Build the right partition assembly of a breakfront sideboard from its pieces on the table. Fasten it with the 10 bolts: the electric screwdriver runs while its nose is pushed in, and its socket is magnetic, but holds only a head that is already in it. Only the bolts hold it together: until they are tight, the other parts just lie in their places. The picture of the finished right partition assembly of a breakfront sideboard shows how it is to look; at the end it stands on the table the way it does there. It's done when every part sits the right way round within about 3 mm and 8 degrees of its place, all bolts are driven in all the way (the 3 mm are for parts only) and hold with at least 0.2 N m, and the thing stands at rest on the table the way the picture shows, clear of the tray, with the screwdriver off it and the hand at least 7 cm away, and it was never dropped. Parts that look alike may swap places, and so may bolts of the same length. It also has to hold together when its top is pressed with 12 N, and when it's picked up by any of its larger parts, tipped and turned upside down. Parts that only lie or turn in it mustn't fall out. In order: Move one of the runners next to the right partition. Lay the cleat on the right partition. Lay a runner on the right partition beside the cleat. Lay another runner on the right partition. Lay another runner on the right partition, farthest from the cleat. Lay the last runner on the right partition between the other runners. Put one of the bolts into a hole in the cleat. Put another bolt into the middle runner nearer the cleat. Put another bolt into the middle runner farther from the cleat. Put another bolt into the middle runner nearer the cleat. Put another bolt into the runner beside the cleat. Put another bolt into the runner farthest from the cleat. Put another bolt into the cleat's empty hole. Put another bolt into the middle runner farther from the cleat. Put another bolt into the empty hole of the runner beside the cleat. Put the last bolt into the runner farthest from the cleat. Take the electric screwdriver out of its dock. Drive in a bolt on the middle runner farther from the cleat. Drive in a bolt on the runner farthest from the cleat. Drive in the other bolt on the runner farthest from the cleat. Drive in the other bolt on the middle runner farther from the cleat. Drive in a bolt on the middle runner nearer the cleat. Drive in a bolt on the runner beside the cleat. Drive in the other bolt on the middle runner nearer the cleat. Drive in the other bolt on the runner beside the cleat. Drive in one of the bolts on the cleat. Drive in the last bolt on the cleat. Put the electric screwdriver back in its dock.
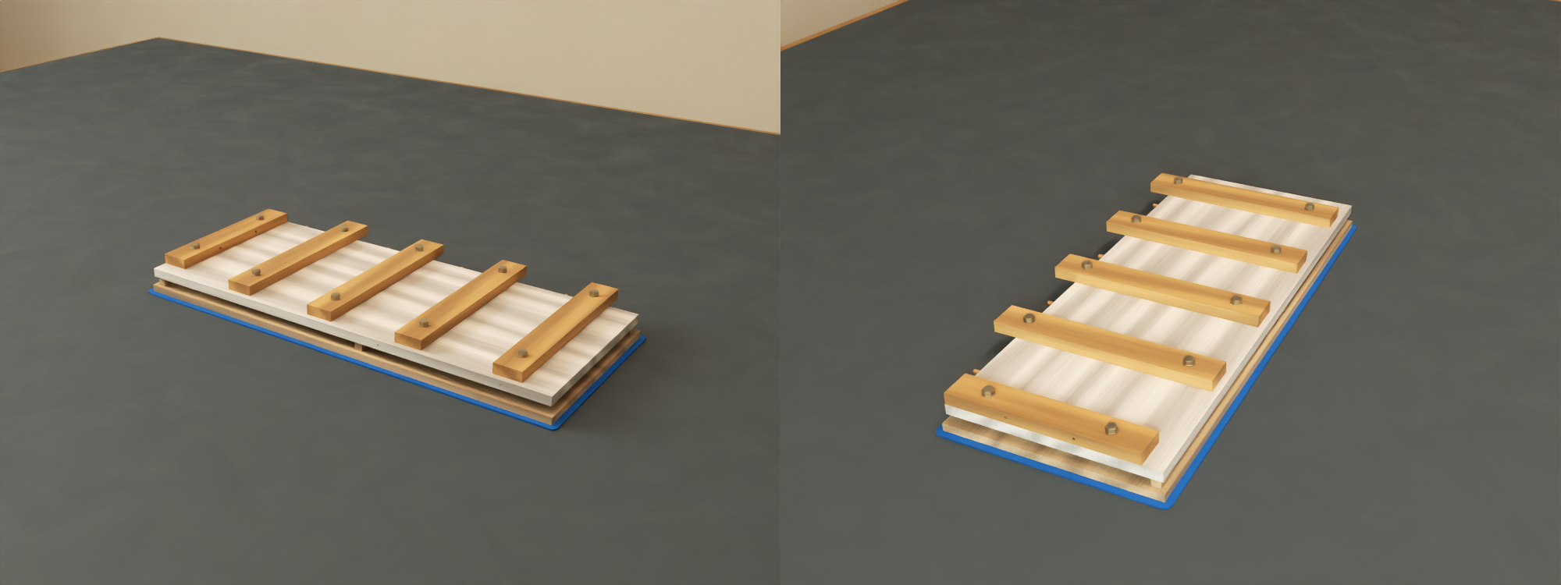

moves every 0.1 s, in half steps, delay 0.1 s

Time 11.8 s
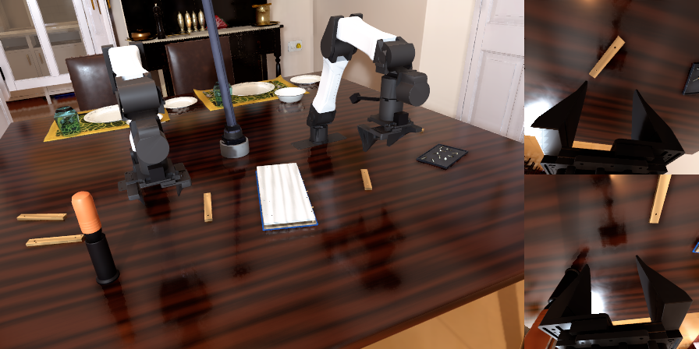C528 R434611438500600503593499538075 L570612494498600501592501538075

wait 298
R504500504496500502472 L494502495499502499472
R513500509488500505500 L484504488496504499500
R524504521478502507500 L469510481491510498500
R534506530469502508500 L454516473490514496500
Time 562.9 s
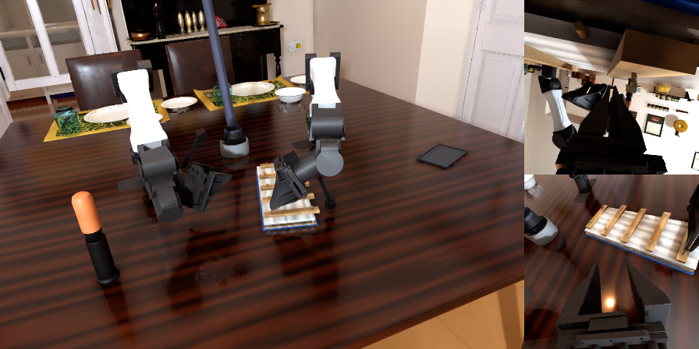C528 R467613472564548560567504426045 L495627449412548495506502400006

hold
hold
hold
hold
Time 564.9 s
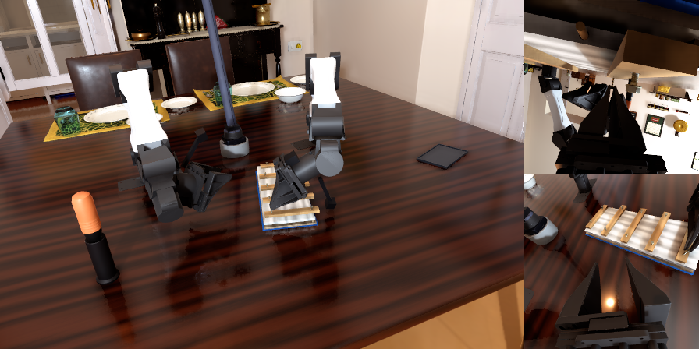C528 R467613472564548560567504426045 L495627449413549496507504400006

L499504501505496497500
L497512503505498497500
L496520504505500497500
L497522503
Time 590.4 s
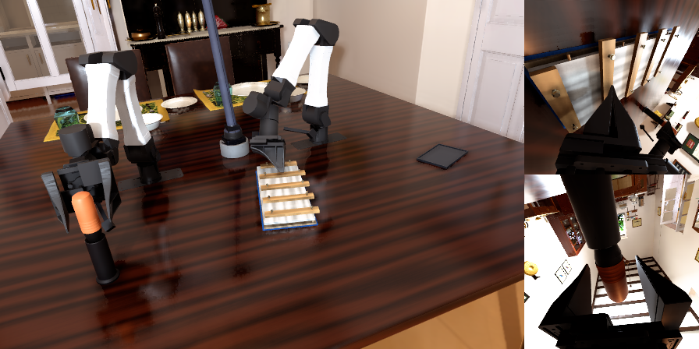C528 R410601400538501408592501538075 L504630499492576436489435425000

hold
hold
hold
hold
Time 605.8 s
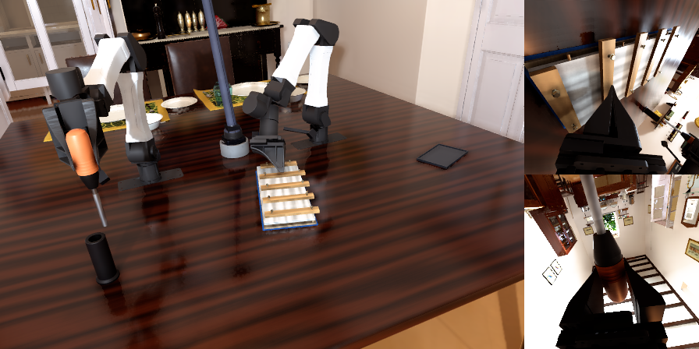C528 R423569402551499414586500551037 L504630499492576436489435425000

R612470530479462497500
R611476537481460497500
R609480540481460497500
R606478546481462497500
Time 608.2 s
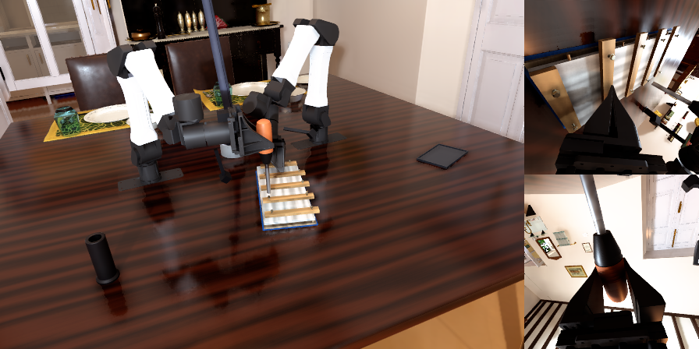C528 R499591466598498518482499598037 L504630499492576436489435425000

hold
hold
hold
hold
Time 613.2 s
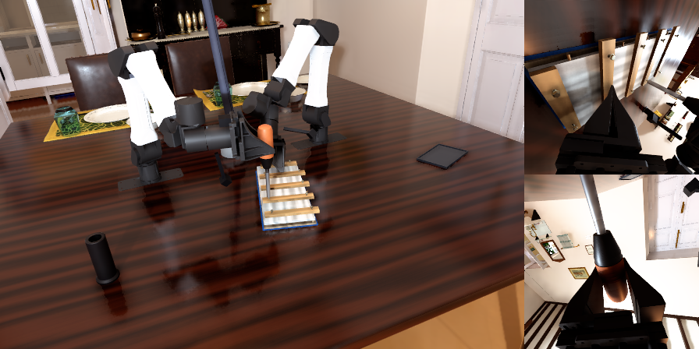C528 R499594464599500515485496599037 L504630499492576436489435425000

hold
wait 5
R497508500503500503500
R496524502506500508500
R495542506511500512500
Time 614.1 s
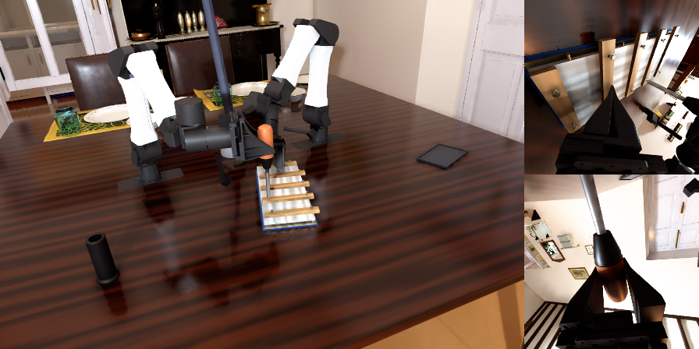C528 R499594465599501515485497599037 L504630499492576436489435425000

R489558512515500516500
R484572518517498520500
R482588524520496523500
R479596527523496525500
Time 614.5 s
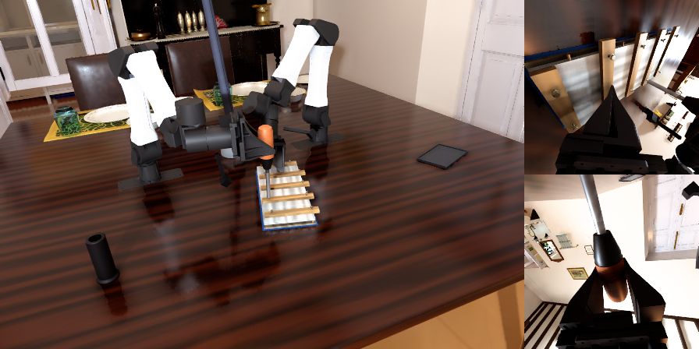C528 R500595466599501517483498599037 L504630499492576436489435425000

R480596522
R480596520
R480596520529500528500
hold
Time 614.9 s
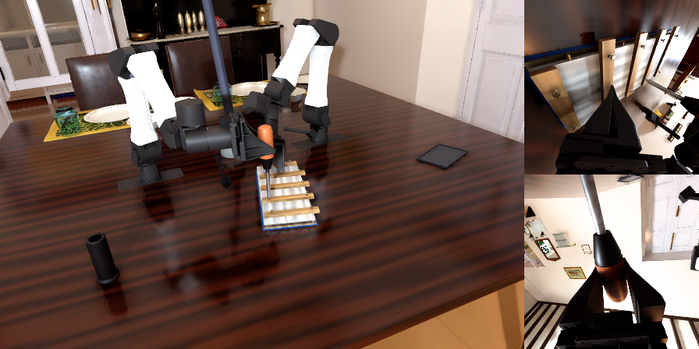C528 R500595466598500518482500598037 L504630499492576436489435425000

R481596518
hold
hold
hold
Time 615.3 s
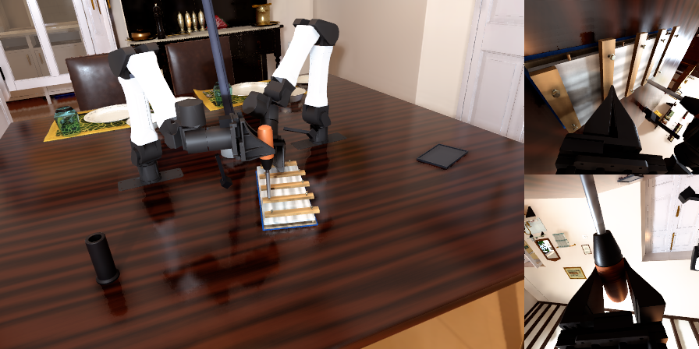C528 R499596466598500518482500598037 L504630499492576436489435425000

hold
hold
R480596520
hold
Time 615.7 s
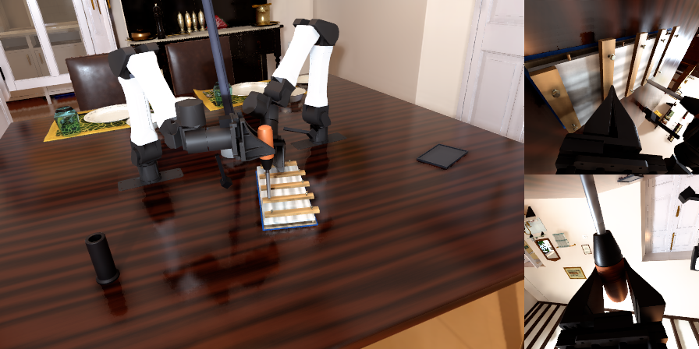C528 R499596466598500518482500598037 L504630499492576436489435425000

R483596519
hold
R481596518
hold
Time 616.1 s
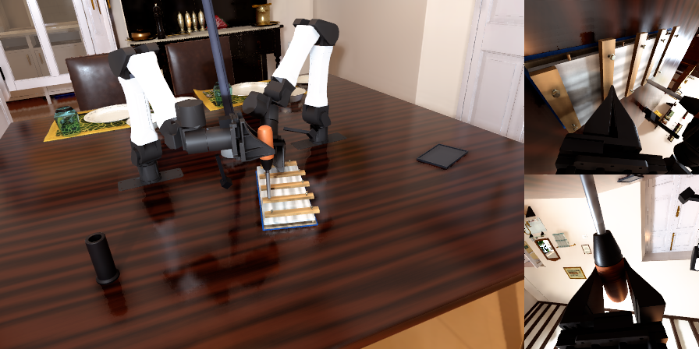C528 R500596466598500518482500598037 L504630499492576436489435425000

hold
hold
hold
hold
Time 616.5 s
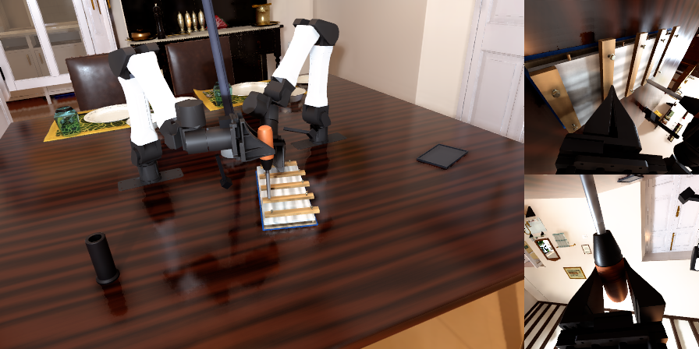C528 R499596466598500518482500598037 L504630499492576436489435425000

R481596518
hold
R481596521
hold
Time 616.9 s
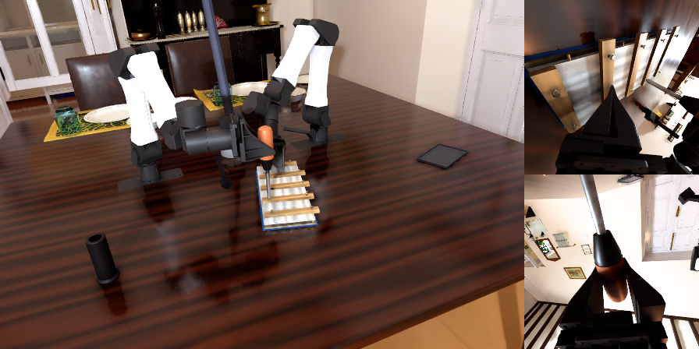C528 R500596466598500518482500598037 L504630499492576436489435425000

hold
hold
R483596519
hold
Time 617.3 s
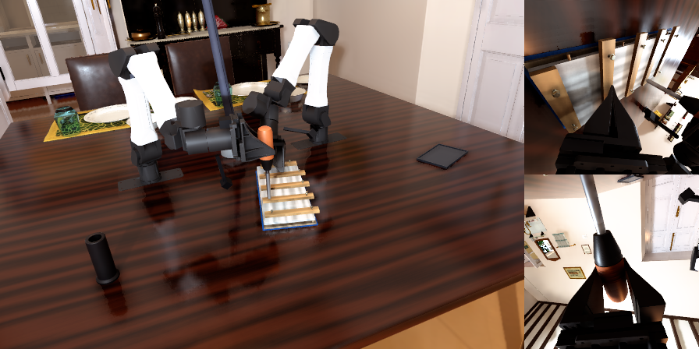C528 R500596466598500518482500598037 L504630499492576436489435425000

R481596518
hold
hold
hold
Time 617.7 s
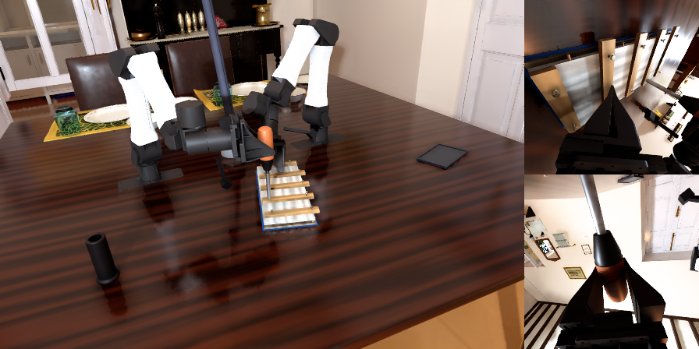C528 R499596466598500518482500598037 L504630499492576436489435425000

hold
hold
hold
R483596519529500531500
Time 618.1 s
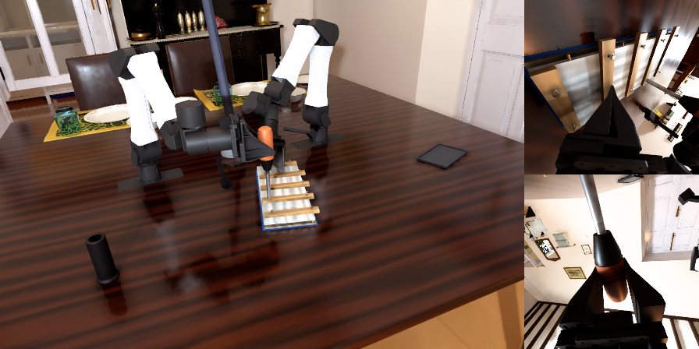C528 R499596466598500518482500598037 L504630499492576436489435425000

hold
R480596517
R480596517
R483596519530500529500
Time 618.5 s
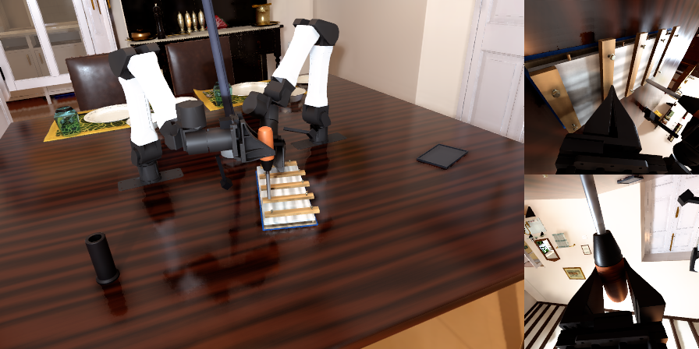C528 R500597466598501518482500598037 L504630499492576436489435425000

hold
hold
R481596518
hold
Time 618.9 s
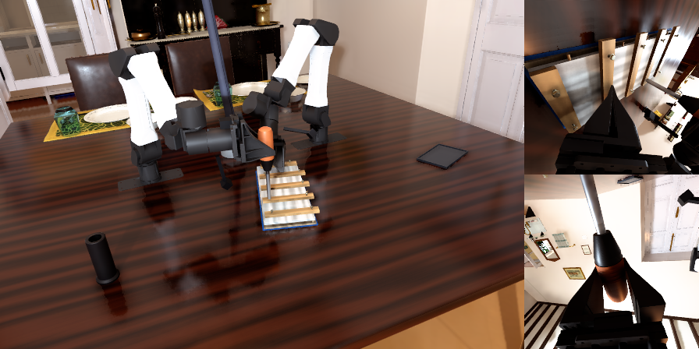C528 R500597467598501518482500598037 L504630499492576436489435425000

hold
hold
hold
hold
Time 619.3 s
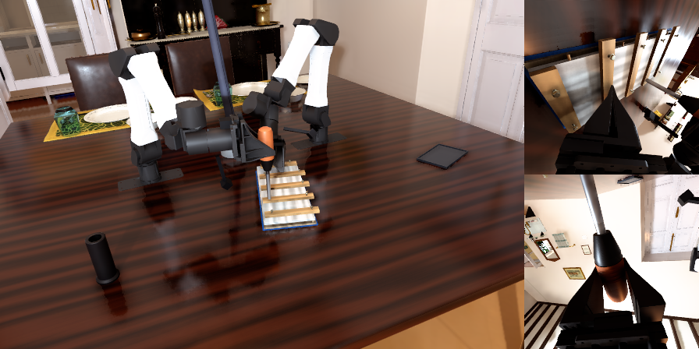C528 R500597466598501518482500598037 L504630499492576436489435425000

hold
hold
hold
hold
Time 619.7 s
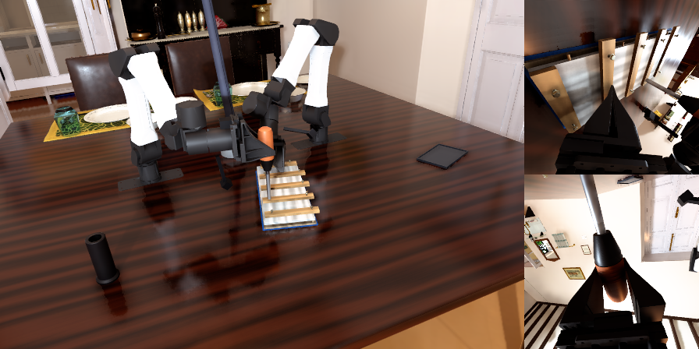C528 R500597467598501518482500598037 L504630499492576436489435425000

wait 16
R483594517
R487568512521500521500
R493532505512500511500
R499496501501500499500
R504462498491500489500
